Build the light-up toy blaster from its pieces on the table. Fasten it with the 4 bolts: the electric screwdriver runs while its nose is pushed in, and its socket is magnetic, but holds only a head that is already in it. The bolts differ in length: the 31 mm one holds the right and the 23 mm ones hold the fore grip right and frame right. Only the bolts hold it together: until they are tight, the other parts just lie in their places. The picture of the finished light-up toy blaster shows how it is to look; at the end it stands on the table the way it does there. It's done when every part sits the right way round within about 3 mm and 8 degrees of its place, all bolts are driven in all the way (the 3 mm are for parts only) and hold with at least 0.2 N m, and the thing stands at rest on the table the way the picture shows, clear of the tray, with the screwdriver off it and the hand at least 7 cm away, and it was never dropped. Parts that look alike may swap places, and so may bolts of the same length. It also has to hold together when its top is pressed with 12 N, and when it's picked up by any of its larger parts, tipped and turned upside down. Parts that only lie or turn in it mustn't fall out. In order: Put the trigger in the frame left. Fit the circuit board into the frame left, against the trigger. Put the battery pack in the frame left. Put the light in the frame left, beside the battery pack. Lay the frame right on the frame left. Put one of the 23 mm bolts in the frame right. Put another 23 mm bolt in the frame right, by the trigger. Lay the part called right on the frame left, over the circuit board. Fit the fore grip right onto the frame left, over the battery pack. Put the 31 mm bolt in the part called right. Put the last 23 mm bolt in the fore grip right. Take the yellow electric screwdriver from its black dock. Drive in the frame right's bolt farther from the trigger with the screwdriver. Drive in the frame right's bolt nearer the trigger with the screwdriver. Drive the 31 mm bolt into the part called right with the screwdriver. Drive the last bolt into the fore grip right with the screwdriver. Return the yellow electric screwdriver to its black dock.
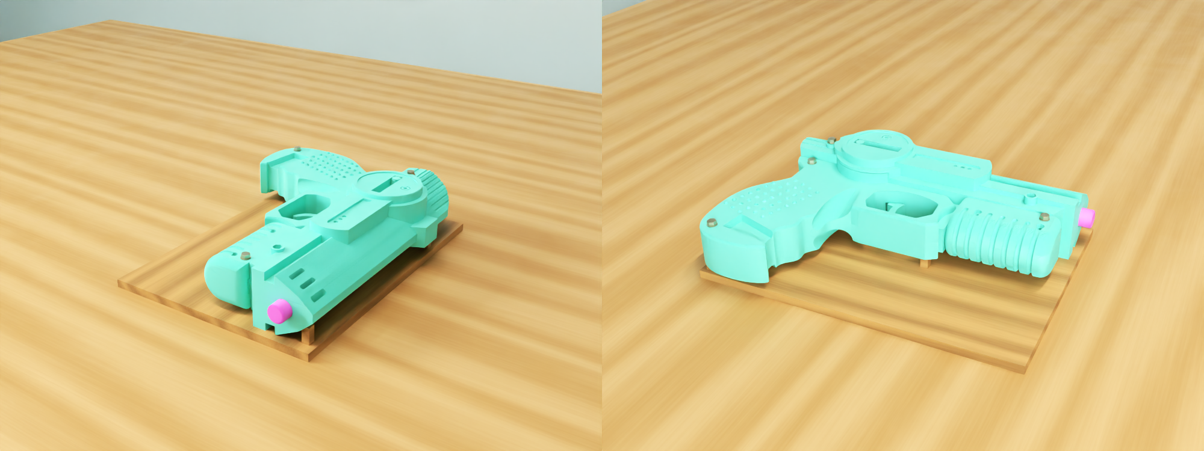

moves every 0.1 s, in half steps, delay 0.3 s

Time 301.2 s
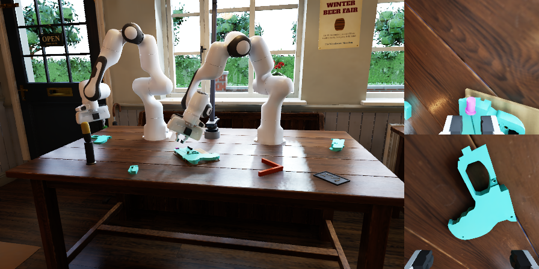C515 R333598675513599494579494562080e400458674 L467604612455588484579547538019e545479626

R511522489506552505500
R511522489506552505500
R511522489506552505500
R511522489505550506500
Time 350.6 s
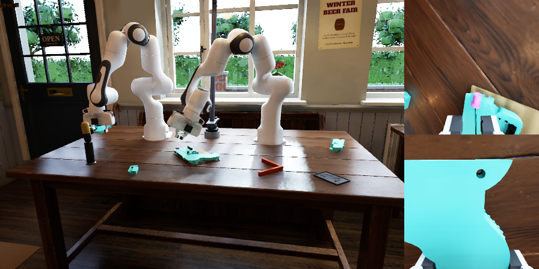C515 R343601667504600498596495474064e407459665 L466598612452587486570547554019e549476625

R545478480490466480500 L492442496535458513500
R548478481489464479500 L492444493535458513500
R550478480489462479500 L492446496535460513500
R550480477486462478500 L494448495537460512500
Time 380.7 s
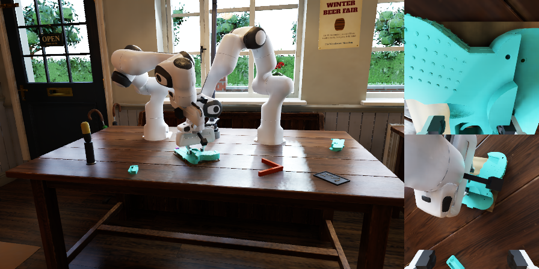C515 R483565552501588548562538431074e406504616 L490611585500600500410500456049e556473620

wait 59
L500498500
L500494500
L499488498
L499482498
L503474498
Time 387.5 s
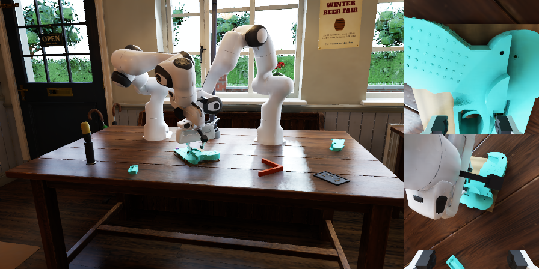C515 R483565552501588548562538431074e406504615 L490606585500600500410500456049e558471621

L578488453504506499500
L588494448506506501500
L594496448506504501500
L594496448506504501500
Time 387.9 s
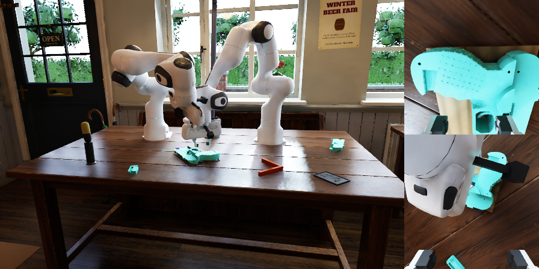C515 R483565552501588548562537431074e406504616 L502600578500600502408500460049e567466622

L594498448506506501503
L594498445506506501500
L597498446504506499487
L597498446504504499500
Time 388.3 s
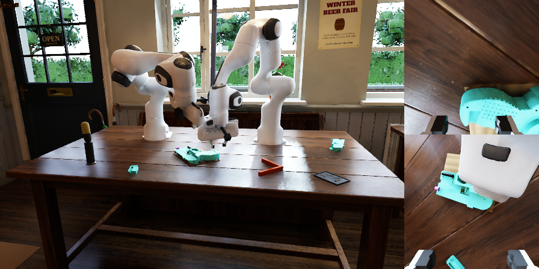C515 R483565552501588548562537431074e406504616 L522600567498600506407500464049e575463620

L597500446506504501469
L596500444506504501500
L594500445506506501479
L594498445504506499500
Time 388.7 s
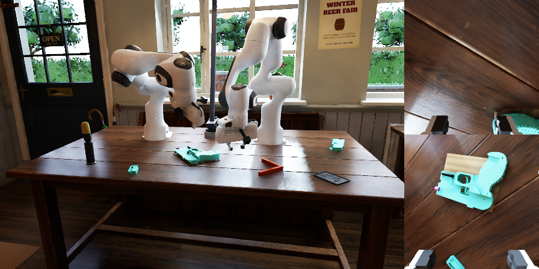C515 R483565552501588548562537431074e406504616 L543600556498600510405501468034e582463618

L595498447504506499500
L597498446506504501500
L598500447506504501500
L598500447504504502500
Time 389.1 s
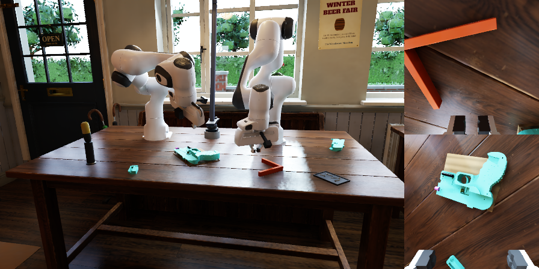C515 R483565552501588548562537431074e406504616 L563599544498599513404502473013e588464614

L597498449504506502503
L595498447506506501500
L596500444506506501500
L597500446506504501500
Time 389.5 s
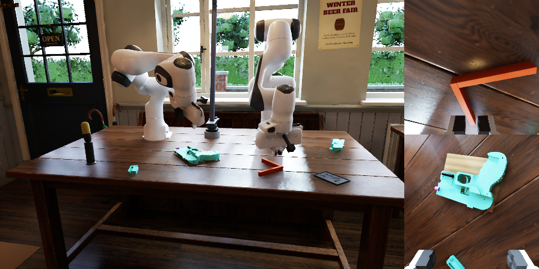C515 R483565552501588548562537431074e406504616 L583599533497598517403501477013e593466608

L597500449504504502503
L593498447503506500503e537528466
L594498445504506502496
L585498447504504502500
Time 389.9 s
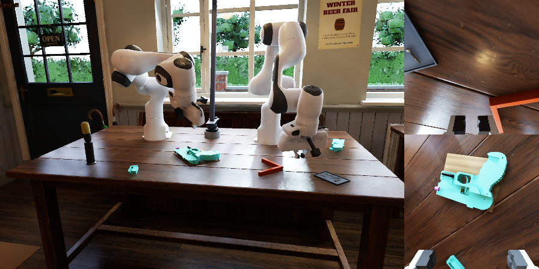C515 R483565552501588548562537431074e406504616 L604599521497598522402501481016e599471600

L577500456503504500500
L554502469503504500500
L537500479
L519500488
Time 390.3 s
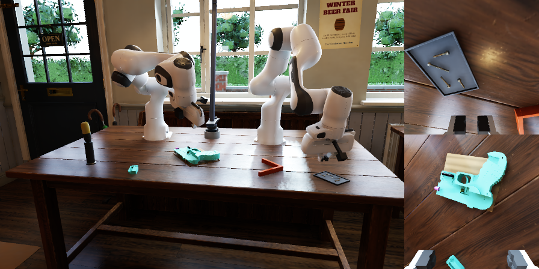C515 R483565552501588548562537431074e406504616 L620599512496597525401500485012e605477595

hold
hold
hold
hold
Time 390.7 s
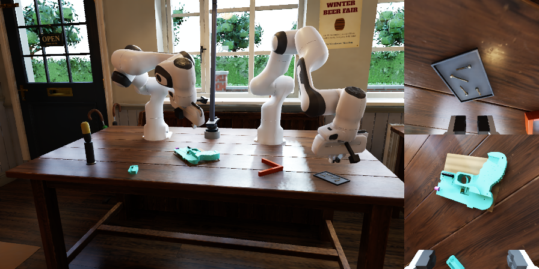C515 R483565551501588548562538431074e406504616 L627599508496597526401500486012e608481591

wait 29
L500500500502502499500
L502502499502508499500
L502506499502514496500
L502508499505522494500
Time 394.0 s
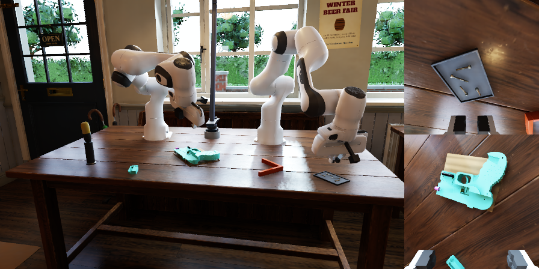C515 R483565552501588548562538431074e406504616 L627599508497597526401500487012e608481591

L500510497509532488500
L503512498512540486500
L503514498513544485500
L505516496515546486500
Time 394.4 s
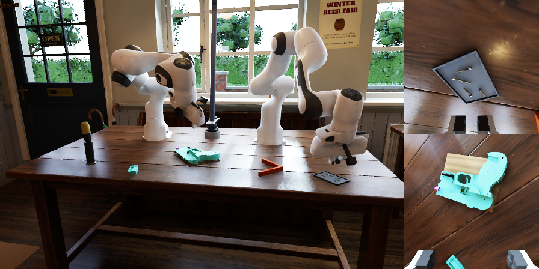C515 R483565552501588548562538431074e406504616 L627600508504596528400504499012e607482590

L504516495517546487500
L503518498522544486500
L502516496522544486500
L505514496525544486500
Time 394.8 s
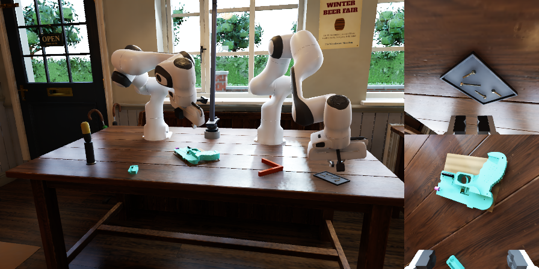C515 R483565552501588548562538431074e406504616 L628603507526590534408513536012e603487586

L505514496526542488500
L503516498527540487500
L502516499527536487500
L500512497524532489500
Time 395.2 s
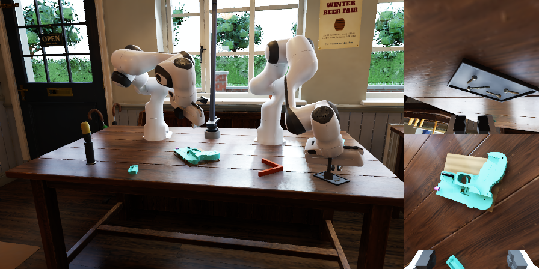C515 R483565552501588548562538431074e406504616 L629607506546581538426511566012e598492582

L503508498520524493500
L502506499515516493500
L500504500509510496500
hold
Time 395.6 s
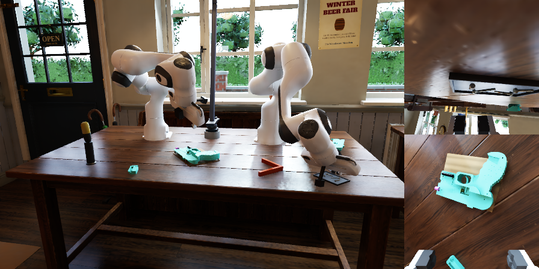C515 R483565552501588548562538431074e406504615 L630609506559571539442504582012e595497579

hold
L500500500500500500500
hold
hold
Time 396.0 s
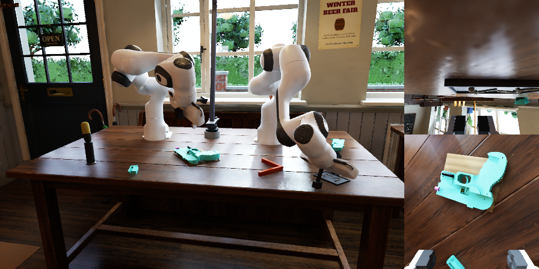C515 R483565552501588548562538431074e406504616 L630610506563567539448500585012e594499578

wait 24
L500504500500502500500
L500508500500504500500
L500514500500506500500
L502518499500506500500
L503520500500506500500
L501518502
L500514500
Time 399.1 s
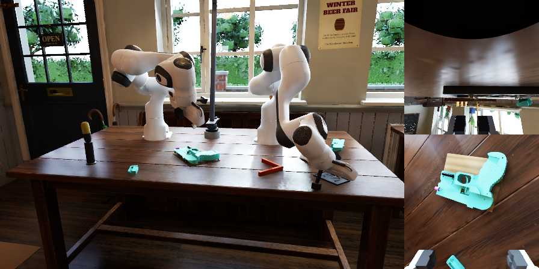C515 R483565552501588548562538431074e406504615 L630612505565567536451500587012e594500578

L500510500
L502506499
hold
L500502500
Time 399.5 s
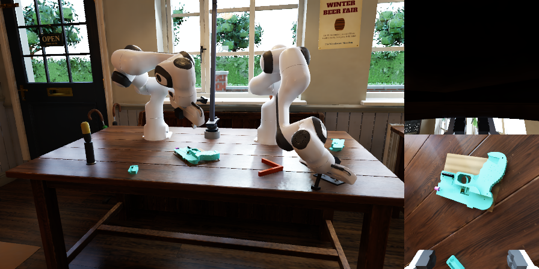C515 R483565552501588548562538431074e406504616 L630615506565567535452500588012e593501577

L498500501500500500488
hold
L500500500
hold
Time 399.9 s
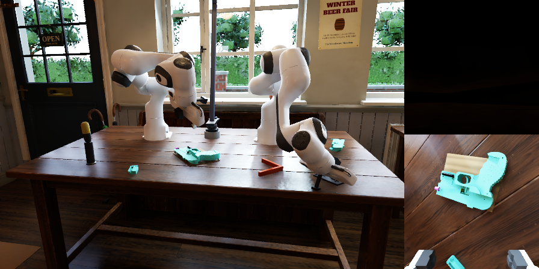C515 R483565552501588548562538431074e406504616 L630616505565567535452500588012e593502577

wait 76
R502504506499498496500 L500492500
R506506511499492488500 L498484501
R511512517498486481500 L494472502501502502500
R518518524497480472500 L490466507502502503500
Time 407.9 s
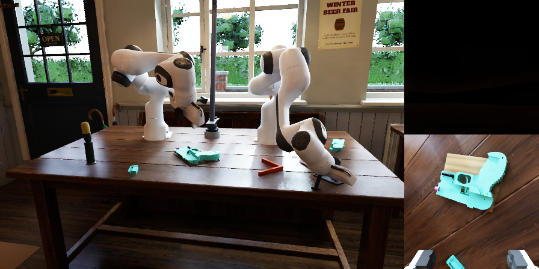C515 R483565552501588548562538431074e406504616 L630616506565567535452500588006e593502577

R519524531495474464500 L477464515504502509500
R518526534493470458500 L458466524506504518500
R518526537492468456500e434546510 L437474536511506527500
R519526538489468456500 L423484544513508533500
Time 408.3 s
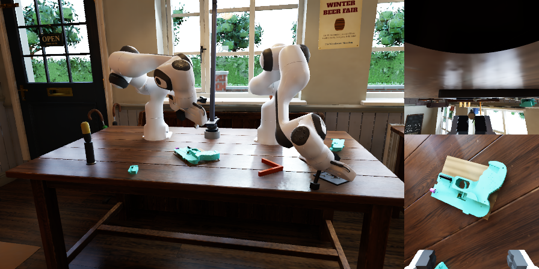C515 R485568555507588547573528437074e400506616 L629611506565567535453499588006e593497579

R521528537486470455500 L412492552514510537500
R521526537484470457500 L405494557513512540500
R521528537483470458500 L407492559513512540500
R522526536480470457500 L409490559512512541500
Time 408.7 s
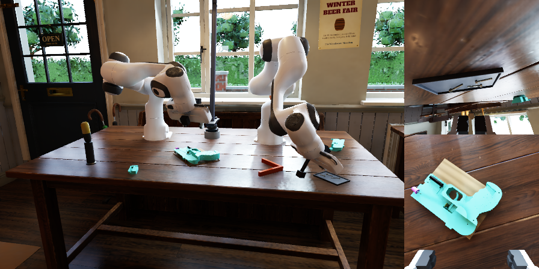C515 R490574563526586545591494459074e385517619 L615605515553576537461483590006e594486587

R521528534477472457500e460542520 L407490559510512543500
R519528531477474460500e466530521 L403492561507512542500
R515524529478476464500e473516518 L403492561507514542500
R512520526481480469500e478514517 L409490559504514542500
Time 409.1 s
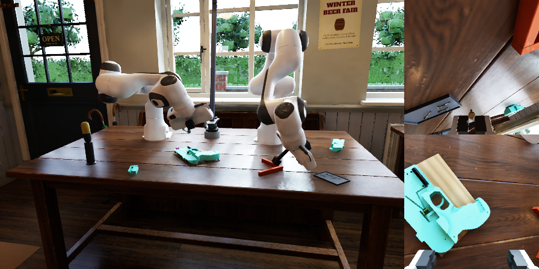C515 R494579570540582541592465480074e377526621 L598604526536584540475468591006e595479592

R508514517486486478500 L408490558503514543500
R504510512490492487500e490506507 L405494557500516543500
R501504504495496494500 L404494556500516543500
L406492555499516541500
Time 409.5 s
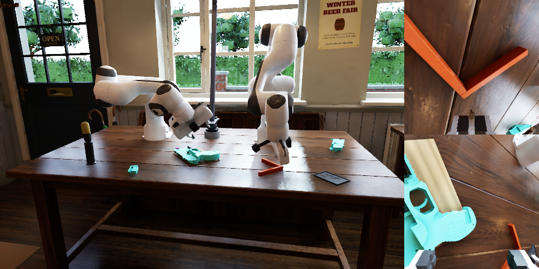C515 R498584577555575537579439506074e371531626 L576602540512591541499459591006e596471601

R500502500 L407490556496514541500
L405490560494514542500
L407490559492516542500
L408490558492516542500
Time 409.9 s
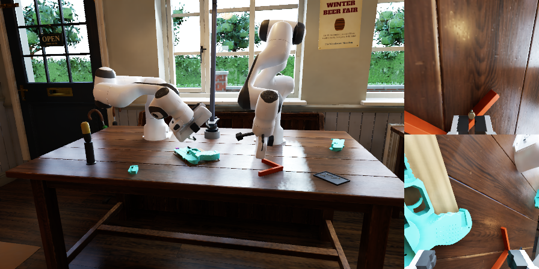C515 R498585578558573536576435510074e370532626 L558600550493592540520462590006e596468606

L410490556490514540500
L410492556489514539500
L419500549488512534500
L433508541491508527500
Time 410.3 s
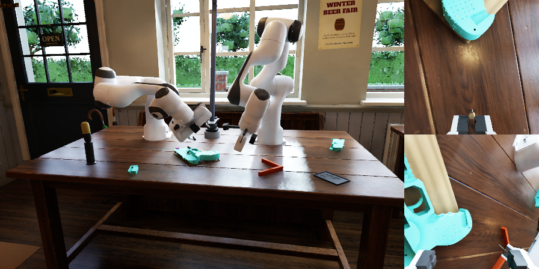C515 R498585578558573536576436510074e370532626 L539598562471589537540476589006e594465611

L452514526495506519500
L469518516497504512500
L485518507499502508500
L495514504
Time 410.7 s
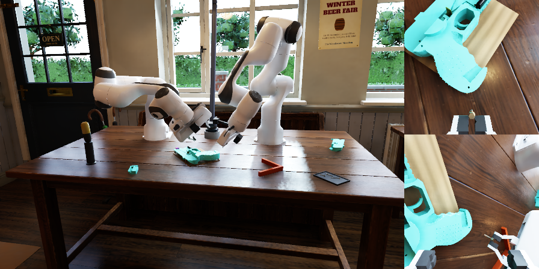C515 R498585578558573536576436510074e370531626 L522598573454582533551495586006e594465609

L500508500
L500504500
hold
hold
